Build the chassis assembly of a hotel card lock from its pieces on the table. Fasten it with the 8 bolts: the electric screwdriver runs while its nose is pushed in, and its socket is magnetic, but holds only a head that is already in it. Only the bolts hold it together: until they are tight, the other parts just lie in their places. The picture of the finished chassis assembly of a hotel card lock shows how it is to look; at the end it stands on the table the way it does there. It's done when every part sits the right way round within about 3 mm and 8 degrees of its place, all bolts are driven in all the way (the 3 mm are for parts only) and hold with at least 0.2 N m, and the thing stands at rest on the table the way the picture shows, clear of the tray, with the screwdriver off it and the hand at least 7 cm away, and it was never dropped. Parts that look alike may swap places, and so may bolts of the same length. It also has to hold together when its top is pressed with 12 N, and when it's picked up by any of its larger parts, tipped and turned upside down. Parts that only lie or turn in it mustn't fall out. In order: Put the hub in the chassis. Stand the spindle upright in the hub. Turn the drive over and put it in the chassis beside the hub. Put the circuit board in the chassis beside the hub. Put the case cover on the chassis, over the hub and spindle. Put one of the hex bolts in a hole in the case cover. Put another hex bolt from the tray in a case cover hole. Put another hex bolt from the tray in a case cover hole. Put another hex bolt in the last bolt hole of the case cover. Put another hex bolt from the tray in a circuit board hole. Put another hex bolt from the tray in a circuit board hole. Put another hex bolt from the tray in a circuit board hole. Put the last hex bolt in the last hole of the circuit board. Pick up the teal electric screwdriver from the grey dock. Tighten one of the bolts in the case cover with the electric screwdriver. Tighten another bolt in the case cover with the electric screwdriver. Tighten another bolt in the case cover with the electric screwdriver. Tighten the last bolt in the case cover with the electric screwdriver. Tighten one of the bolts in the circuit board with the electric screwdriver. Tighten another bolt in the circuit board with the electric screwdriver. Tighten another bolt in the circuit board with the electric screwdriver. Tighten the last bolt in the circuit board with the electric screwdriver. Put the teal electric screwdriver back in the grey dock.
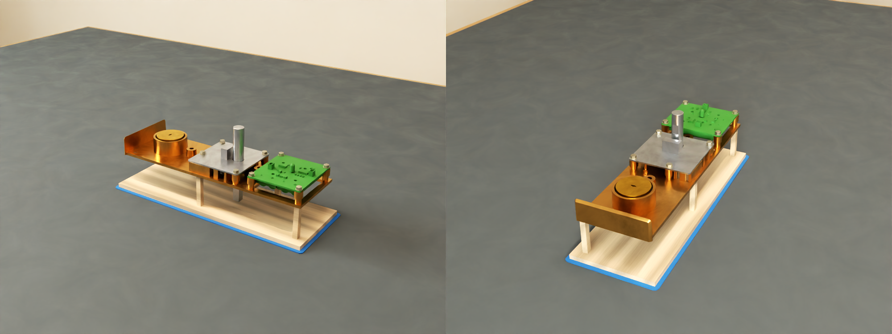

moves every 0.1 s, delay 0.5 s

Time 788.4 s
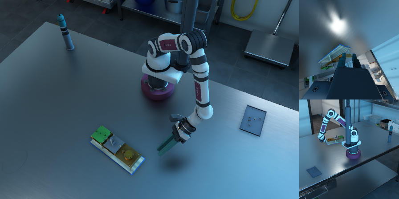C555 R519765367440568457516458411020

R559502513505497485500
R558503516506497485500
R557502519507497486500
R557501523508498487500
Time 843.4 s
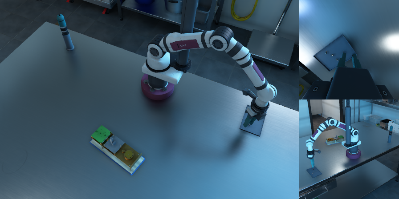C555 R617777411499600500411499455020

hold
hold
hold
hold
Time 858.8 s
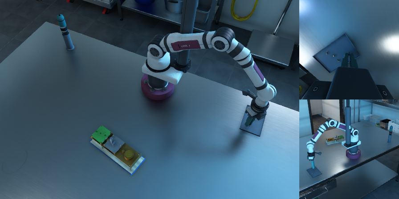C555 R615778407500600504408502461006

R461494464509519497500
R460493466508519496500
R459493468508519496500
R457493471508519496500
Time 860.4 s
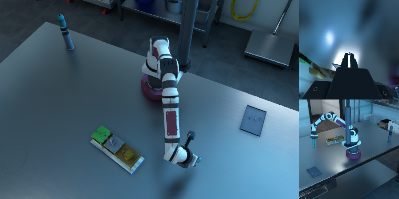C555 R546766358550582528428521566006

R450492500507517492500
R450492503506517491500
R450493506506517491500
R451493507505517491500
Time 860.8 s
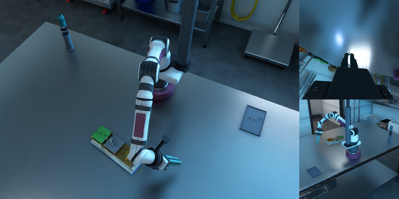C555 R525763355565573521450520584006

R451491509505516491500
R452491512505516490500
R453492514505516490500
R455492516504516490500
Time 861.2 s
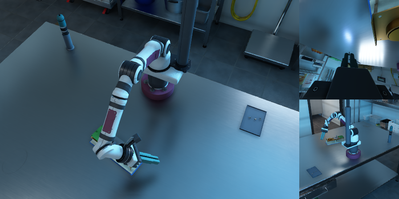C555 R501760356579561507479516596006

R456491519504516490500
R456491522503515489500
R457492524503515489500
R461496523502514490500
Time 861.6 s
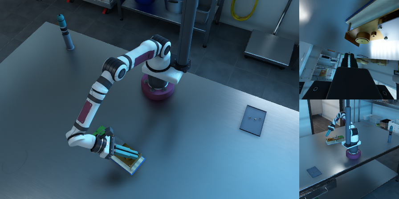C555 R483757361586551493501512599006

R466501522502512491500
R473509519501510492500
R479516515501508494500
R486520510500505496500
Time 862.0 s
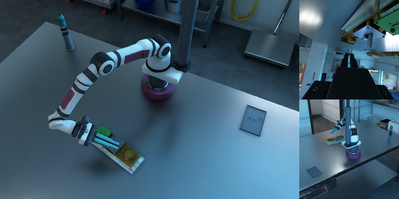C555 R464753369589538475525505597006

R491522506500503498500
R495519503500502499500
R499514500
R500508499
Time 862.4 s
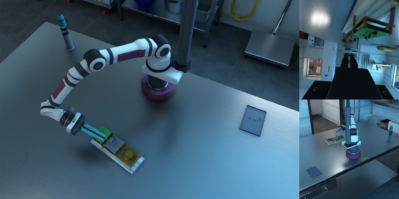C555 R451757378588527461541499591006

hold
hold
hold
hold
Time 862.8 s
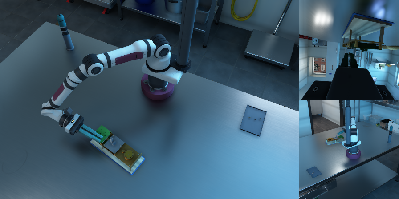C555 R449764379587526459543499590006

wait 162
R500501500501499501500
R500502501502498504500
R500502501503497505500
R500503501502497503500
R500504500501498501500
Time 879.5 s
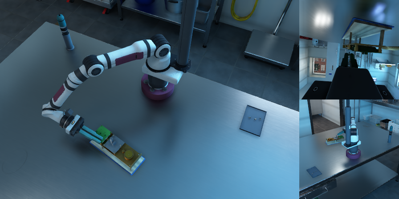C555 R449764379587526459543499590006

R500503500
R500502500
hold
R500501500
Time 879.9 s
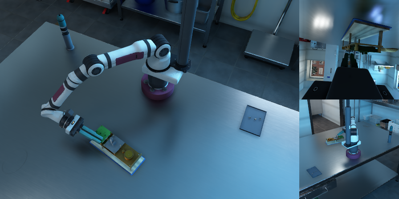C555 R449766379587532463539498592006

R500501500
R500502500
R499502500
R499503500
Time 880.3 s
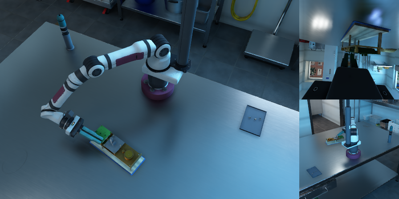C555 R449766379587532463539498592006

R500504500
hold
R500502500
R500502500
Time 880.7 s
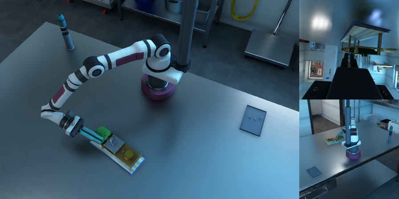C555 R449767379588531463539498592006

R500500500
hold
hold
hold
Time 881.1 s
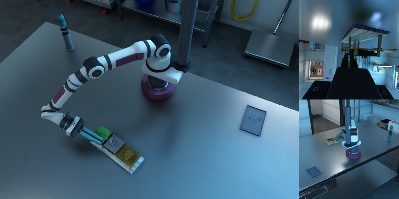C555 R449768379588531463539498592006

hold
hold
hold
hold
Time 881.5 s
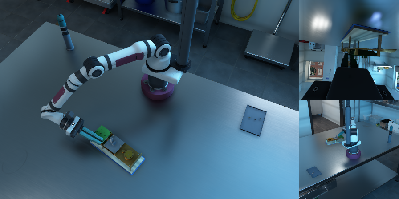C555 R449768379587532463539498592006

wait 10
R500500500500500500514
R500500500500500500504
hold
hold
hold
hold
hold
hold
hold
hold
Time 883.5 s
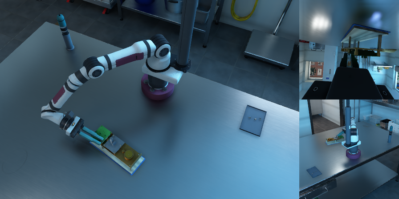C555 R449768379587532463539498592010

hold
hold
hold
hold
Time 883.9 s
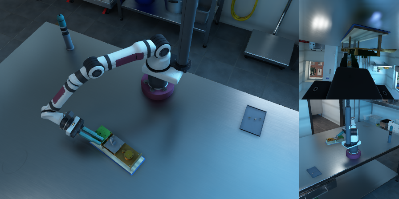C555 R449768379587532463539498592010

hold
hold
hold
hold
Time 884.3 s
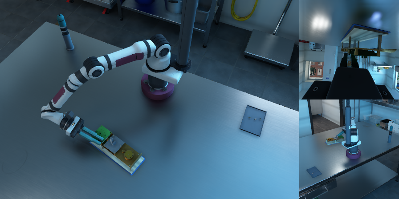C555 R449768379587532463539498592010

hold
hold
hold
hold
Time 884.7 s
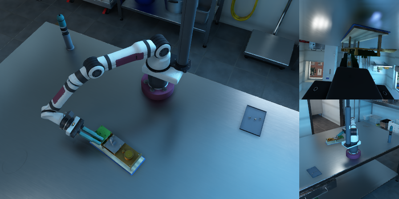C555 R449768379587532463539498592010

hold
hold
hold
hold
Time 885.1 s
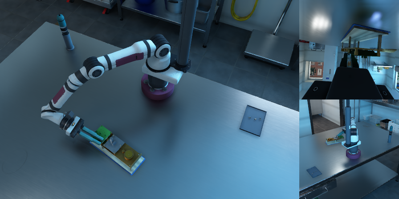C555 R449768379587532463539498592010

hold
hold
hold
hold
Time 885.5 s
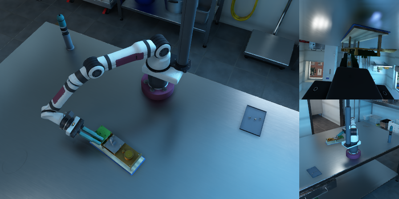C555 R449768379587532463539498592010

hold
hold
hold
hold
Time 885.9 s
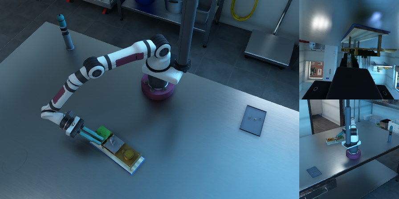C555 R449768379587532463539498592010

hold
hold
hold
hold
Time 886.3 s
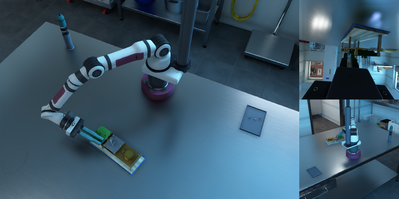C555 R449768379587532463539498592010

hold
hold
hold
hold
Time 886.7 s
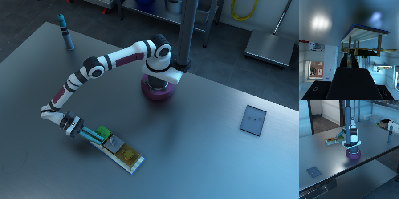C555 R449768379587532463539498592010

hold
hold
hold
hold
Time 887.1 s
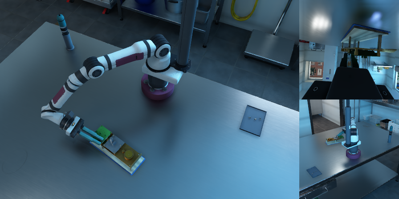C555 R449768379587532463539498592010

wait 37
R499499501
R498498501
R497496501
R497493500
R501485497502499501500
R508479492505497501500
R518480486507495502500
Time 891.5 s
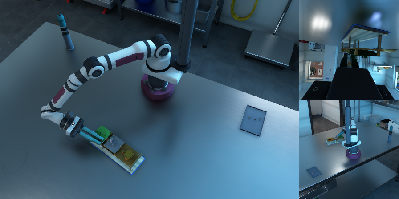C555 R448767380587532463539498592010

R526485481509494503500
R534493478511493504500
R539501477512493505500
R542504477513493506500
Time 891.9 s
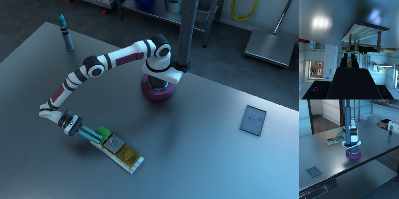C555 R449763379587533465539496592010

R544504478513493506510
R546504480512493507500
R547504482511493508500
R548505484511494509500
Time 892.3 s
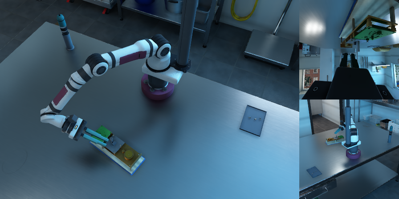C555 R463758370588543480529483594010

R548505485511494509500
R549506487510495510500
R550505490508495510500
R552504493508495510500
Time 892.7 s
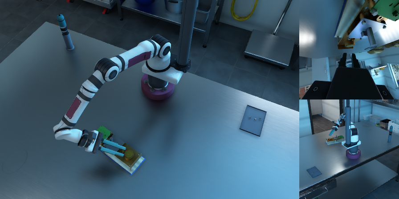C555 R482760361584554498522469593020

R552503496507496510500
R552503498506496511500
R552503500505496511500
R551504503505496511500
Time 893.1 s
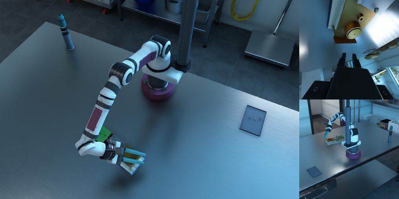C555 R502763356575565513520459589020

R551505506504497511500
R551505508503497512500
R551505509502497512500
R551504510501497511500
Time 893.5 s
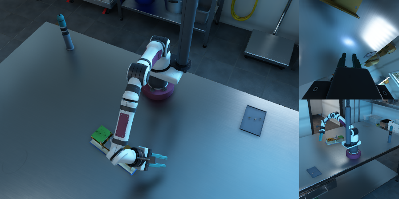C555 R521764355564573523521454586020

R551504513500498510500
R551504516499498510500
R549503518499498510500
R547502521498498510500
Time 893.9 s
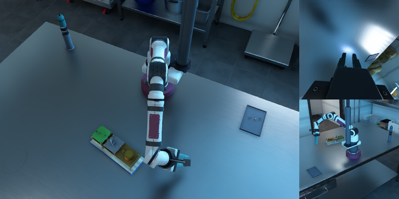C555 R545766359547582531525454585020

R546502524497499510500
R545503528496499509500
R545504531496499508500
R543504533495499508500
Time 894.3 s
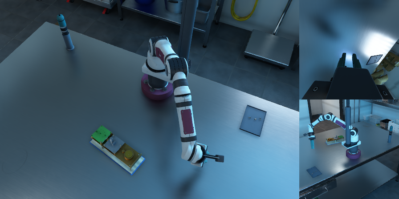C555 R563767364535588532529458586020

R541504534495499508500
R540504536494499507500
R538504537494499506500
R536504539493499505500
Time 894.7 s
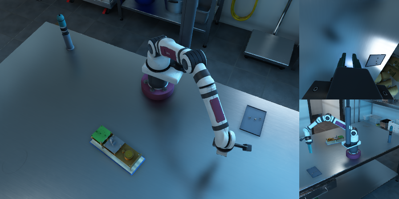C555 R582768375521594528532467589020

R535504541493499504500
R533504542492499503500
R530505541493500503500
R525507536494500502500
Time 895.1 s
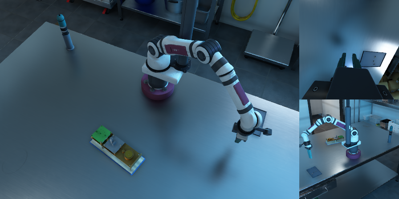C555 R599770389509598520534478591020

R519510529495500501500
R514510522496499500500
R509509516498500500500
R505507508499500500500
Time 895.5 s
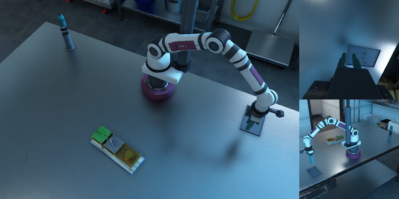C555 R614771407503600509534491594020

R502505503
R500503500
hold
hold
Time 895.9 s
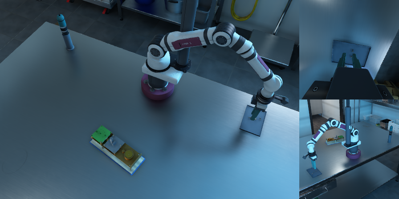C555 R621775418501600501534498594020

R500500500
hold
hold
hold
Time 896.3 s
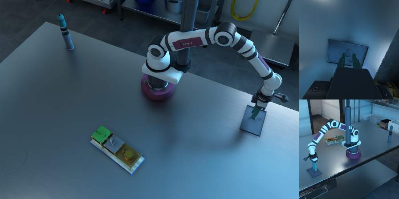C555 R622777419500600501534499594020

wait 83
R500500500500500500491
R500502500
R500505500
R499506500
R499506500
R500505500
R500506500
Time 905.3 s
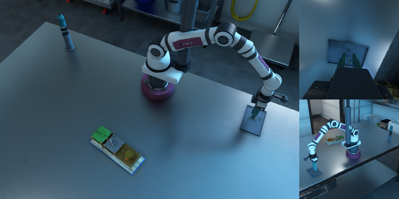C555 R622777419501600501534499594011

R500506500
R500506500
R500505500
R500504500
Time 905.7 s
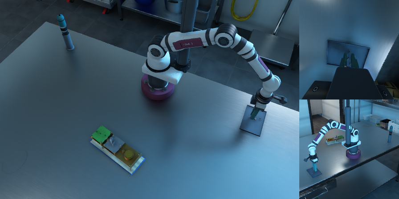C555 R621780419500600501534499594011

R501503500
R501502500
hold
R500501500500500500489
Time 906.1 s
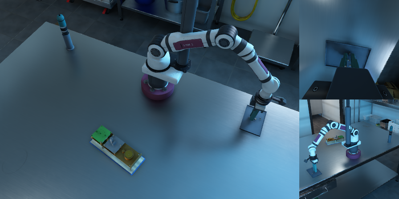C555 R621782419500600501534499594011

hold
hold
hold
hold
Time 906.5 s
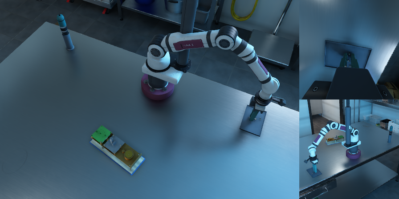C555 R622783419500600501534499594011

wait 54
R500500500
R500498500
R499495498
R497491495
R492489489502501499500
R486488480504502498500
R479489469505502497500
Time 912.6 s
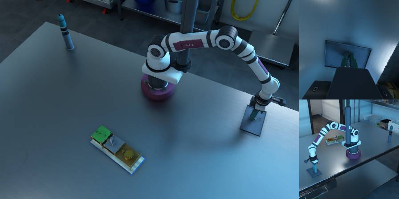C555 R622783419500600501534499594006

R471491460506503496500
R465493457507503495500
R461493459507503495500
R459493462506504494500
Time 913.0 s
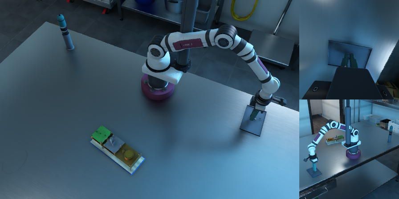C555 R618779415502600504535496594006

R459493464505504493500
R457494466505503493500
R455494467504503493500
R453494469504504492500
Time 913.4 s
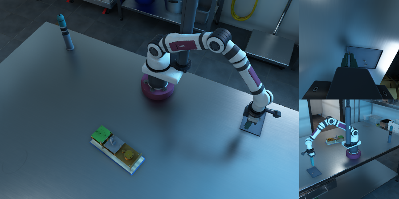C555 R605775398510599514538484591006

R453494471503504491500
R453494473502504491500
R453494475501504491500
R452494479501504491500
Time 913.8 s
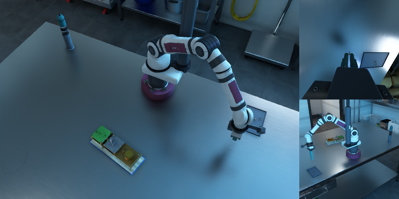C555 R587773383522595520540472587006

R450494482500504490500
R449494486499505490500
R448495488498505490500
R449495491498505491500
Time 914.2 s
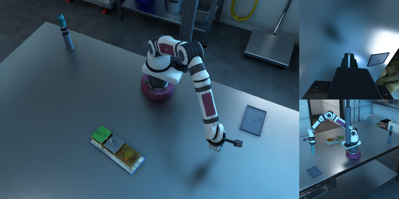C555 R570770373535591522541464584006

R450494493497505491500
R449493496496505490500
R448492498495505490500
R448492501494505491500
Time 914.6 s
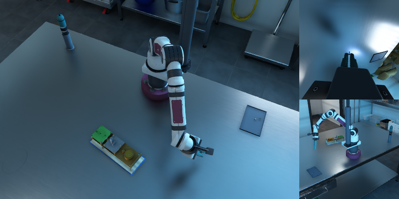C555 R549768366550585518541459582006

R449493503494506491500
R450494505493506491500
R450494507492506492500
R451493510491507493500
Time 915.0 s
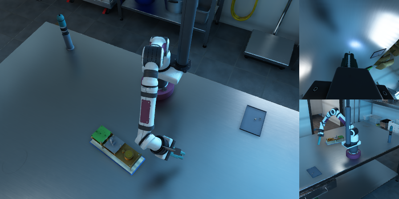C555 R525764363565576508540457581006

R453492514491507493500
R455492516491507493500
R456493517490507493500
R456493519489507494500
